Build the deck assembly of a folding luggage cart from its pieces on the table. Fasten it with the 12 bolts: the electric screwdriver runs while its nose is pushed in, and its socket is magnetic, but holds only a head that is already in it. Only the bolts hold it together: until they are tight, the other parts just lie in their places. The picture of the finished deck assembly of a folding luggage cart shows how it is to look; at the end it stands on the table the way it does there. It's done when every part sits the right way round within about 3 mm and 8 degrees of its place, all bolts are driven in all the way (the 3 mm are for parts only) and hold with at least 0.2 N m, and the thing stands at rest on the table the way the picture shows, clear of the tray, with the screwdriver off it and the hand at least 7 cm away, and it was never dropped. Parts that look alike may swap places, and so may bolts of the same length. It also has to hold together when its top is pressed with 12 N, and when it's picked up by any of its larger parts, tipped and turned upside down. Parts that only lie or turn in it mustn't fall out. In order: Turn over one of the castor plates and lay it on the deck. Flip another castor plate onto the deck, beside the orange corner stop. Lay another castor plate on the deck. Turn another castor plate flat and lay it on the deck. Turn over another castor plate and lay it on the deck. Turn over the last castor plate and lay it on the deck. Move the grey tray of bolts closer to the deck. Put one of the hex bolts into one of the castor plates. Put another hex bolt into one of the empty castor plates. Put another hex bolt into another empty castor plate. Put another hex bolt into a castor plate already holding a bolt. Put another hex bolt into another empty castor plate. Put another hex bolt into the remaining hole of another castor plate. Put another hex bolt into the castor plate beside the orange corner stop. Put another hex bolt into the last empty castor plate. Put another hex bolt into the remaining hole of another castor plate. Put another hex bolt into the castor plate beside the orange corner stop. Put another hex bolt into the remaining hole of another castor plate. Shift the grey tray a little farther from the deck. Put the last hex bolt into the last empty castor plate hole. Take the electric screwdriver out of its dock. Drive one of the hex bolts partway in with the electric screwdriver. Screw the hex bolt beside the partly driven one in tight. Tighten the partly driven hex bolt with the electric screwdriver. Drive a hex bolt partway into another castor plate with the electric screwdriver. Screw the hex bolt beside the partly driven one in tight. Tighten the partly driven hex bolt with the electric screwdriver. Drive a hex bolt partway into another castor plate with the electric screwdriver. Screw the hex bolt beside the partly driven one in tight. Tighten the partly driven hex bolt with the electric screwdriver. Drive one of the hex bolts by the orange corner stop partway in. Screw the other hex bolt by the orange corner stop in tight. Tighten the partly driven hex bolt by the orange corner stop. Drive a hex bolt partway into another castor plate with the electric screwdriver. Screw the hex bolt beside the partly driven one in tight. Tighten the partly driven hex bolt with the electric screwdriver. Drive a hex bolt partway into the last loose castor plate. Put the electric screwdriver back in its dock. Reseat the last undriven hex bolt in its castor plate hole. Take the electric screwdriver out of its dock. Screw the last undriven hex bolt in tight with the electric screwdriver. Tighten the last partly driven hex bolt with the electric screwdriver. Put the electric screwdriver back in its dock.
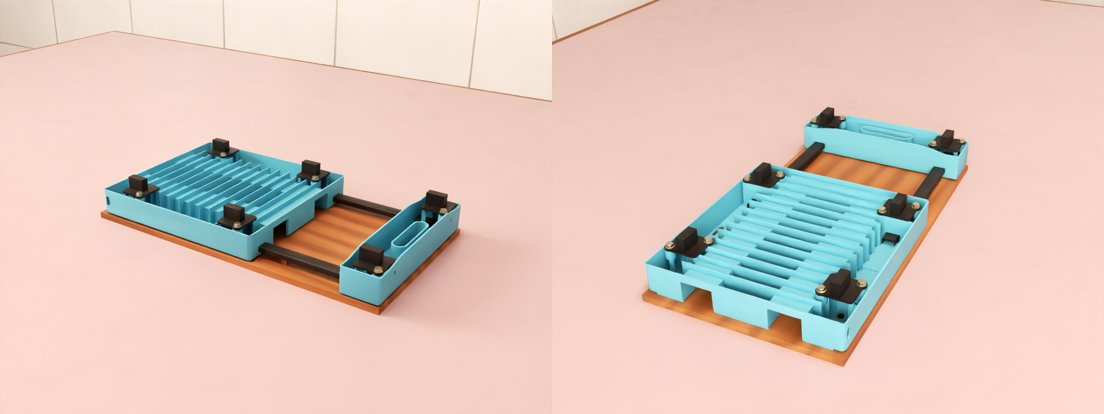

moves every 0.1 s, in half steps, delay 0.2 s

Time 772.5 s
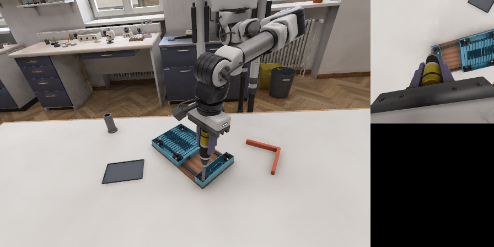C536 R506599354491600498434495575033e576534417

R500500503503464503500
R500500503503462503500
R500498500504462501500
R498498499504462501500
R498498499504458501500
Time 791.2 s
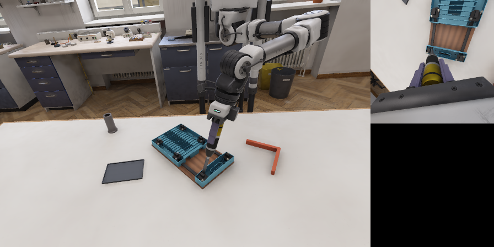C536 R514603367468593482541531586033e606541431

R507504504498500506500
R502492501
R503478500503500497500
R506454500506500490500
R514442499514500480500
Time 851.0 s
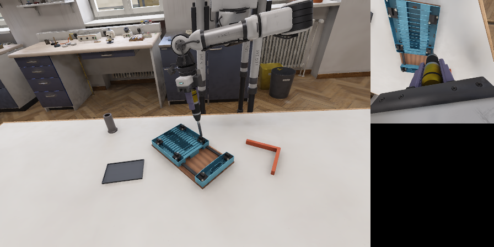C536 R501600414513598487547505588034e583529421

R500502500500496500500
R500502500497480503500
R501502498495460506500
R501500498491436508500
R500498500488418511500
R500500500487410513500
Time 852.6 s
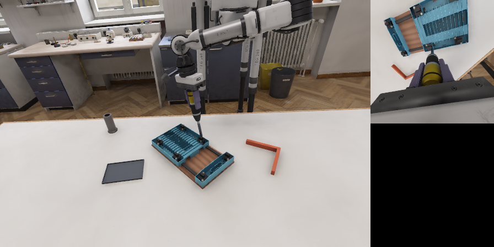C536 R501600414513598485439520577034e582525421

R501500498502500501500
R507500495506500505500
R512498489509500511500
R516498484513500513500
R517498483513500513500
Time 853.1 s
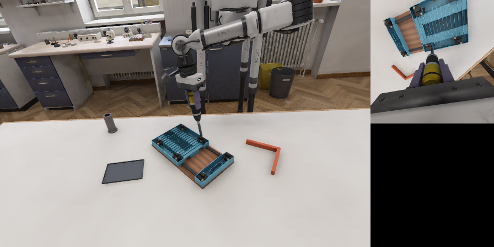C536 R501600413511599488439516578034e586527422

R516500484513500513500
R516500487514500512500
R511502491
R504506498503502503500
R500510500500512500500
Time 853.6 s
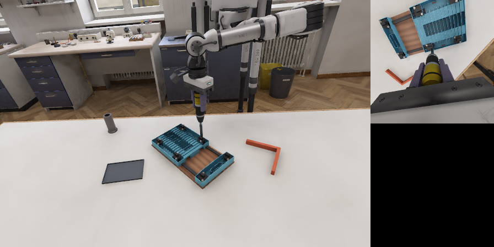C536 R506599409499600498438501579034e595533425

R500512500500526500500
R500510500501544498500
R500508500501558498500
R500508500501568498500
R502508501501574498500
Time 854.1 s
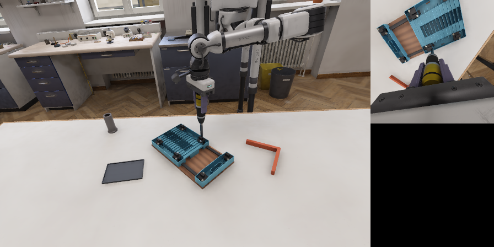C536 R506600409498600499459500591034e596535425

R502506501500578500500
R502506501500578500500
R500506500501574498500
R500506500501564498500
R502504501501540498500
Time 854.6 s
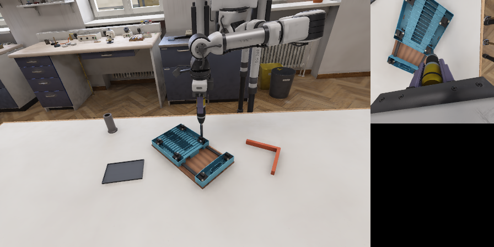C536 R506600409498600500524501597034e596539425

R502502501
R502500501
hold
hold
R499502502
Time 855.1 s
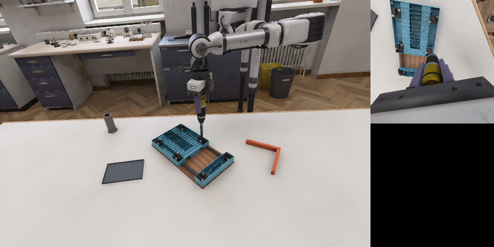C536 R506600409498600501547500588034e596539425

hold
hold
hold
hold
hold
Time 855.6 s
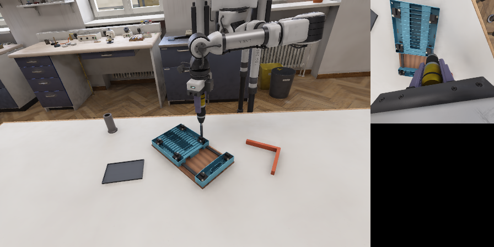C536 R506600409498600501547500588034e596539424

hold
hold
hold
hold
hold
hold
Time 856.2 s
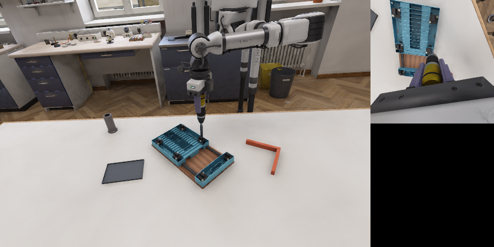C536 R506600409498600501547500588034e596539424

R502502501
R506504502499500504500
R516504503498500512500
R527506505498500522500
R536506507497500529500
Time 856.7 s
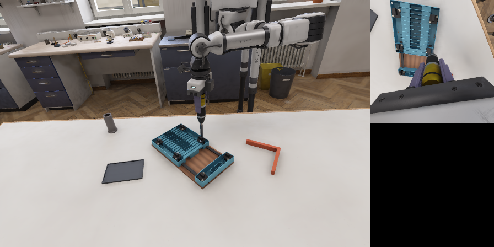C536 R507600410496600500547502588034e600540426

R540508508494500532500
R540510508494500532500e586570578
R538512508496500530500
R533514507497500526500
R522510505497500519500
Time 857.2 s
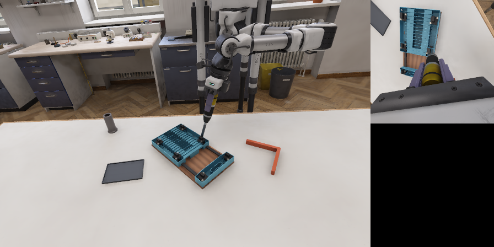C536 R516601411468595495543520588034e622556445

R512506505498500509500
R504498501
R502486501
R497470497503500497500
R491458492501500493500
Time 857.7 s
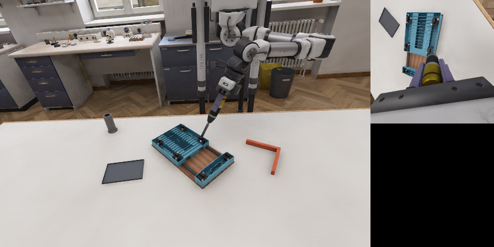C536 R520602412457590492541527587034e627562453

R480460483503500481500
R467472477504500470500
R458482470507500464500
R454490467506500461500
R458494470505498463500
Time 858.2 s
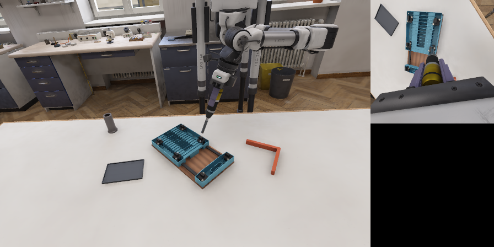C536 R515594408473596496544517588034e614546437

R464498475503498469500
R471500481504500477500
R482502487502500486500
R491500492501500493500
R497498497500500497500
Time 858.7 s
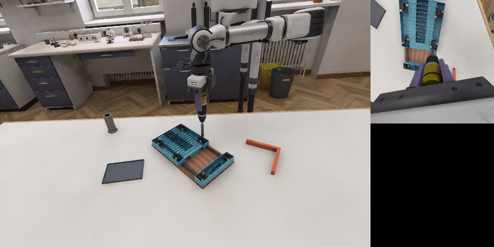C536 R506594402501600500546499589034e592535423

R500498500
hold
hold
hold
hold
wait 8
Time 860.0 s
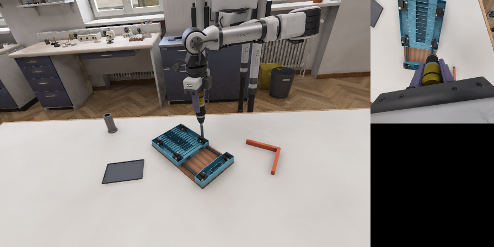C536 R505594401503600500546498589034e591535423

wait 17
R497498500500500497500
R494500500
R487502503500500494500
R483506504498500490500
R476508504499500486500
R472510505499500483500
R472512505499500483500
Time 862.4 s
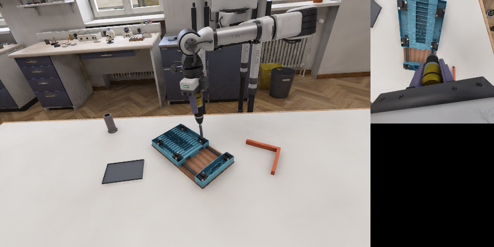C536 R502595402509600500546496589034e584533420

R476514506497500487500
R486514504499500492500
R494512500
R500508500
R500504500
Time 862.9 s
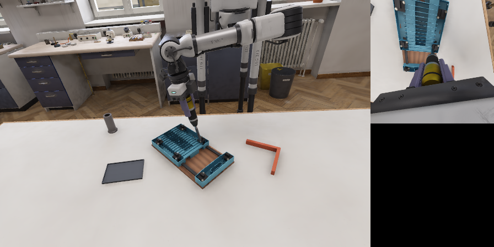C536 R496599403521598499545492589034e573532417

hold
hold
R502502501500500500500
hold
hold
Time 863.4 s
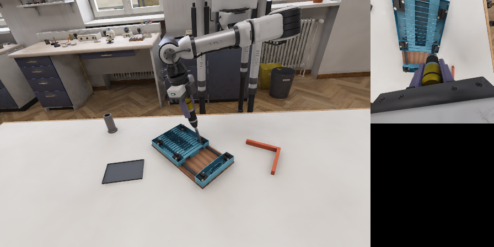C536 R496600403521598499545492589034e573532417

R500502500
hold
R500502500500496500500
R500502500497480500500
R500500500492458501500
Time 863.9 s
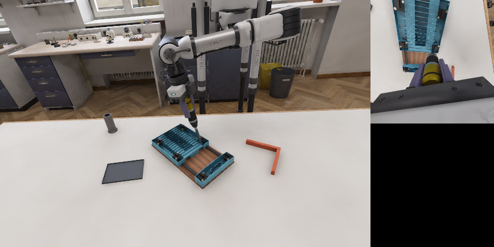C536 R496600403521598498545492589034e573532417

R500500500486434501500
R500500500480416502500
R500498500479410503500
R500498500479410503500
R500498500482416503500
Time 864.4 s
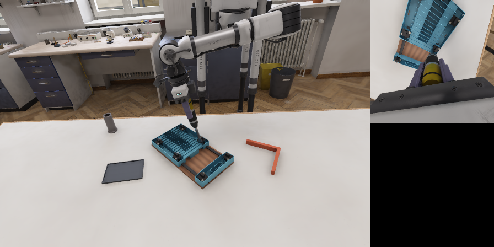C536 R496600403521598498493504600034e572529418

R498498499485428503500
R499498502492458501500
R499498502
hold
hold
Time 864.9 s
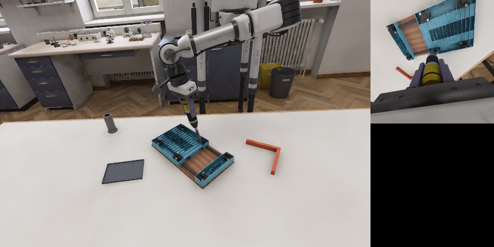C536 R496600402521598497439515578034e572525419

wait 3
R503498500500498503500
R511498499502498510500
R521498497503500518500
R525498498503500521500
R525498498503500521500
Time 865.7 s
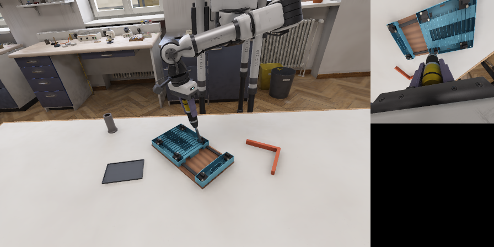C536 R498600402517599498439512578034e578526420

R525498498502500520500
R523500498503500518500
R514502499
R503506500500508503500
R499508502500530500500
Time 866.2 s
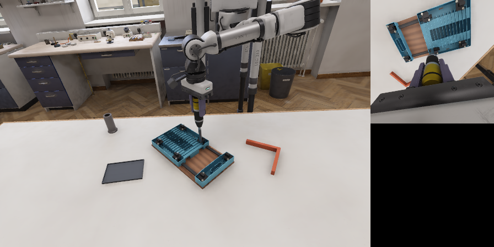C536 R504599402499600500438500578034e592530425

R499510502500556500500
R500510500502578501500
R500508500502590501500
R500508500502594501500
R502508501502590501500
